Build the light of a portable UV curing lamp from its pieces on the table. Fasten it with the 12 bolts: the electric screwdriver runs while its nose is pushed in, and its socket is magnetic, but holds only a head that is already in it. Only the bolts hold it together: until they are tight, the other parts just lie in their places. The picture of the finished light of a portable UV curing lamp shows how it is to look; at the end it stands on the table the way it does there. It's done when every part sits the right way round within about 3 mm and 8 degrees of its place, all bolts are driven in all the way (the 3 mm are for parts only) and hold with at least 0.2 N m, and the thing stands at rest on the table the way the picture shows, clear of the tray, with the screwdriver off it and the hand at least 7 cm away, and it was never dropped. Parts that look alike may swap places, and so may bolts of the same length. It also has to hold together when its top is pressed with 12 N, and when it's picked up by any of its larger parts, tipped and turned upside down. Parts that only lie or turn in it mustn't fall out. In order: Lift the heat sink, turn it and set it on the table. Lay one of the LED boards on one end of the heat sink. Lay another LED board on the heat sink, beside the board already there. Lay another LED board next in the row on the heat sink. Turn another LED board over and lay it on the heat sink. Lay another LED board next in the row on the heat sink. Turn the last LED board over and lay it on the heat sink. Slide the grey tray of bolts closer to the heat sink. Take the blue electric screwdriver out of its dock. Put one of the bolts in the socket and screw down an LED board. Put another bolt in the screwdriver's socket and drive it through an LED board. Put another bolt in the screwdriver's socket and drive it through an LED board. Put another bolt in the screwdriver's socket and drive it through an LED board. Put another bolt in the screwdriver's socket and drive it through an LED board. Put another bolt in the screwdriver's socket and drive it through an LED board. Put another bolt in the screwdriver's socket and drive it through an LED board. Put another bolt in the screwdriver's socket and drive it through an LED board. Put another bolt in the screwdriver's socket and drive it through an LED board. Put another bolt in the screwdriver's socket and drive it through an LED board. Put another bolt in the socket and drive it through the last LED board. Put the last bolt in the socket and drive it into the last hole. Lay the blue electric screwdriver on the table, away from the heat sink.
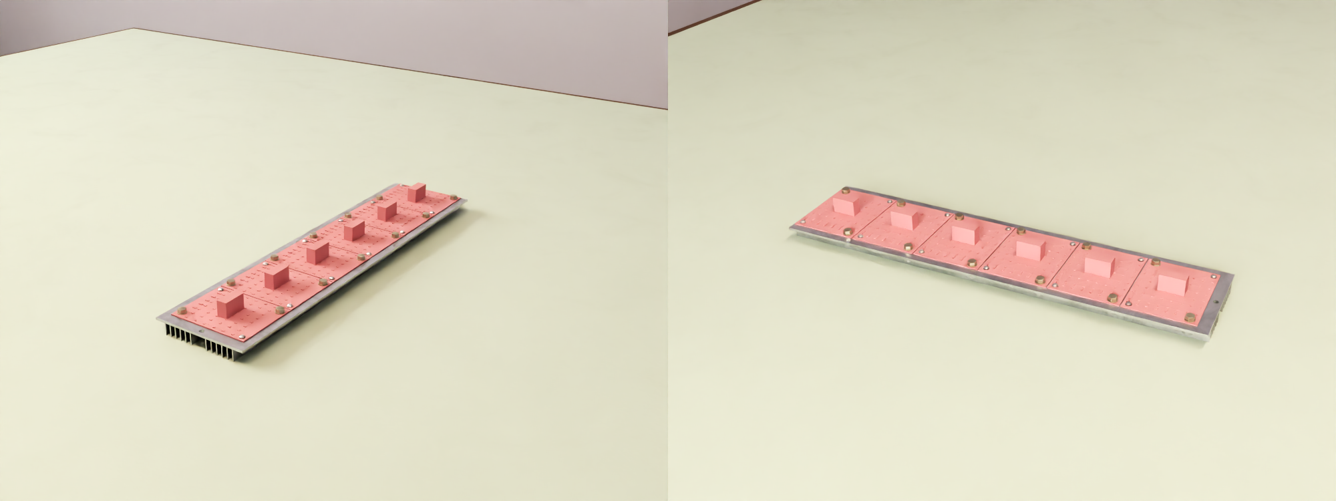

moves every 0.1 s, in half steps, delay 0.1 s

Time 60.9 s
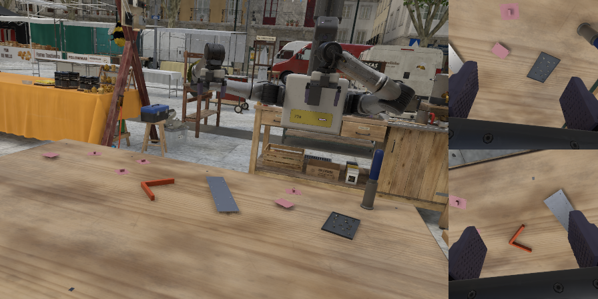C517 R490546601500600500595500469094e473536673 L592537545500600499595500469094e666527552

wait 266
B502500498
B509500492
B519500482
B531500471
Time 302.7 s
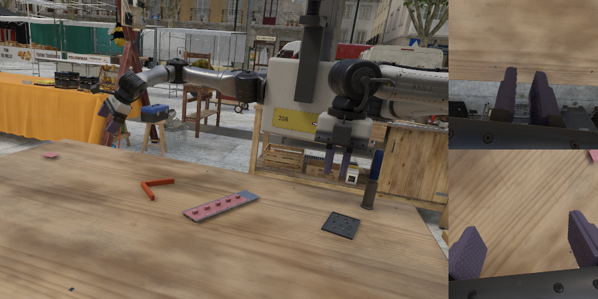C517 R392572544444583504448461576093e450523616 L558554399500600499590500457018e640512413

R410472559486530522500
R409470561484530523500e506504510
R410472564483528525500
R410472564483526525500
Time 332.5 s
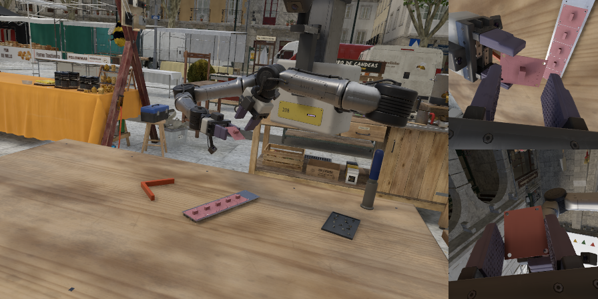C517 R512565511567509426574502567048e459551622 L519555507465587535557550434043e606524451

L481528506
L487522507
L493516505501500503500
L496510503
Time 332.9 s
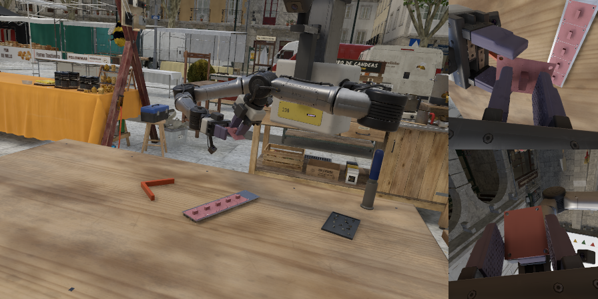C517 R512565511567509426574502567048e459551622 L514561508465587535557550435026e602527452

L499506502500500500500
hold
L500500500
L501500498500500500474
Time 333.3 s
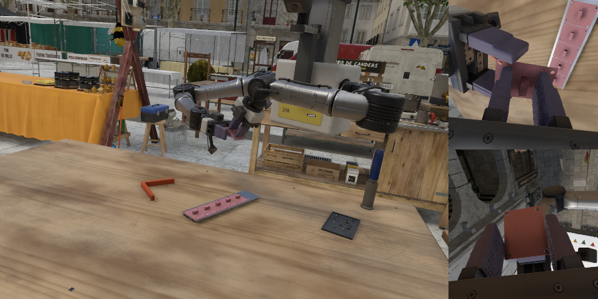C517 R512565511567509426574502567048e459551622 L514562508464586535557550435026e602528452

hold
L500500500
hold
hold
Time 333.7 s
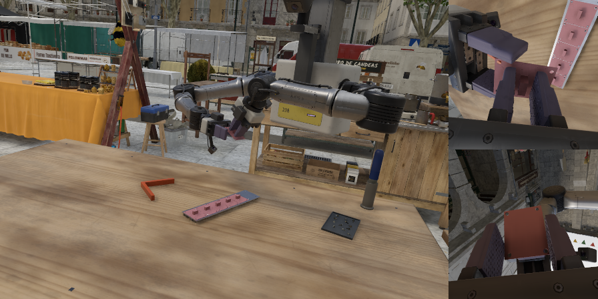C517 R512565511567509426574502567048e459551622 L514562508464586535557550435015e602528452

hold
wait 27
R500500500500500500514
hold
hold
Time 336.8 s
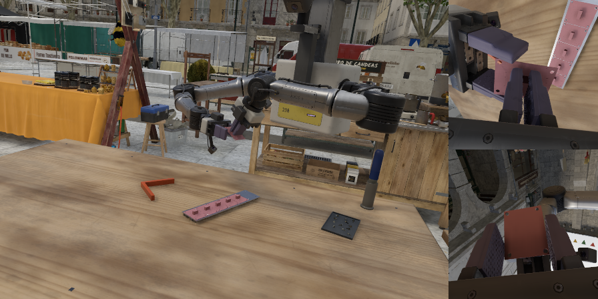C517 R512565511567509426574502567048e459551623 L514562508464586535557550435007e602528452

hold
hold
hold
R499502502499500502500
R491508509503500508500
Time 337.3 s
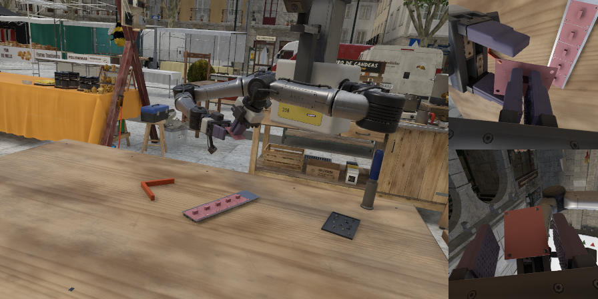C517 R512565511567509426574502567062e459551623 L514562508464586535557550435007e602528452

R484514519509498518500
R470520532515496532500
R458524541518494543500 L501504503
R443520549522492552500 L506514505497500496500
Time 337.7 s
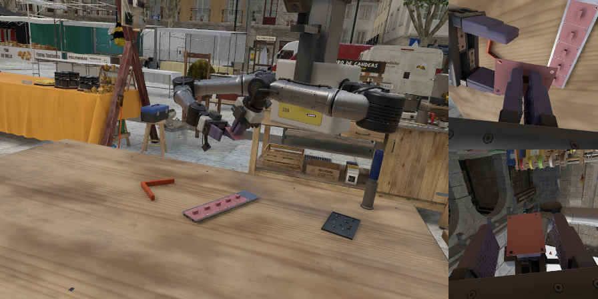C517 R508568515565525429572510569062e457543625 L514562508464586535557550435007e602528452

R436510553525488556500 L512532511493500492500
R433502555527486557500 L519558516487498486500
R432498552528484555500 L524578524483498485500
R433496551529482553500 L530592529481498481500e468512513
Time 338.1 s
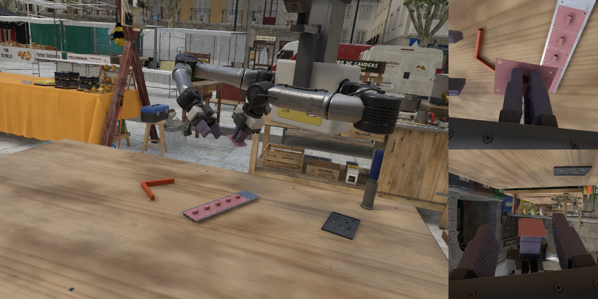C517 R495570526554560441559524577062e457518629 L517571511470591530560542432007e601529453

R433496551531480552500e519430503 L532594530480498478500
R432494552532478551500e513468509 L532596530480498478500e456518520
R431496554535476550500e508490511 L535598532480498478500
R429486553536476548500e505480503 L537590533479498480500
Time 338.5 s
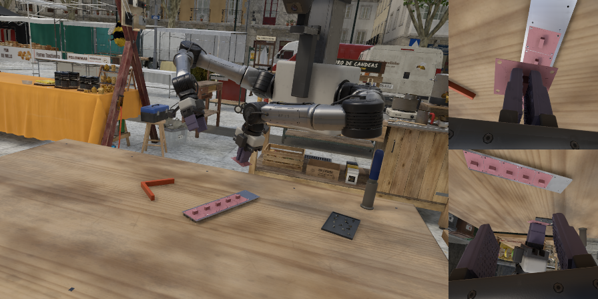C517 R481570537534586463538524590062e460504631 L523591517484597516566523428007e593534456

R428488552536476544500e504484497 L536594530479498480500
R434490549536476539500 L528592524481498484500
R444492543532476535500e503492490 L523584516485498485500
R459494531526482525500e498504495 L514568507
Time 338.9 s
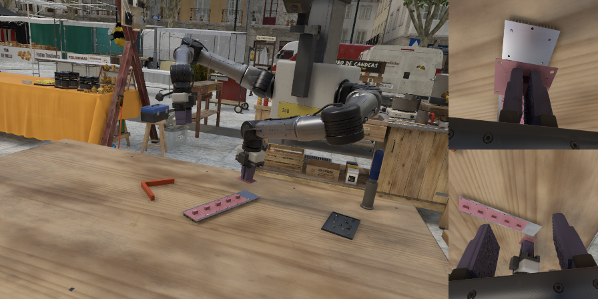C517 R466567548509599490517509598062e461501631 L530611523497600502569504428007e584540462

R475498521517488515500 L506550501
L503532499
R497500501 L503520499
L500510500
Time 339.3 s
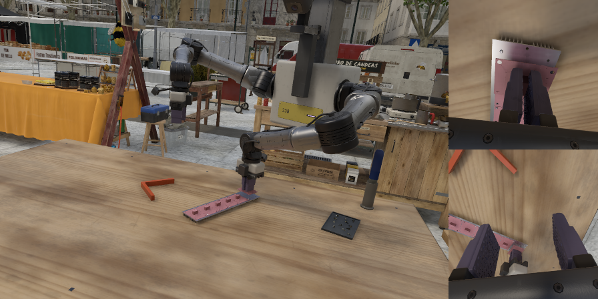C517 R462567552500600500509500600062e461501631 L531620524499600500569500428007e581547464

hold
hold
hold
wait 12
L499504502
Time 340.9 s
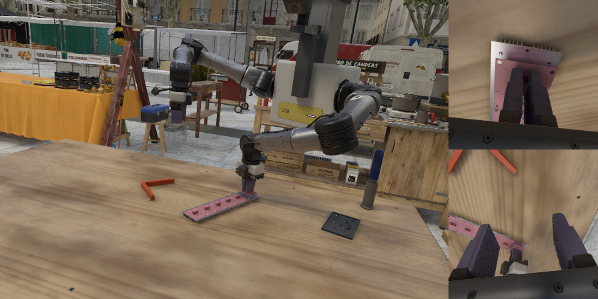C517 R461567551500600500509500600062e461501631 L531621524499600500569500428007e581548464

L501510503
L501514503
L500512500
L500510500
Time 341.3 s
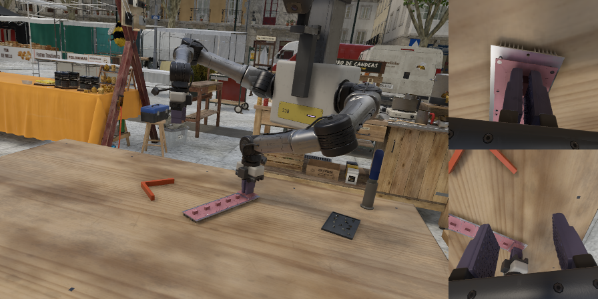C517 R461567551500600500509500600062e461501631 L531623524499600500569501428007e581549465

L500508500
L500508500
L500506500
L500504500
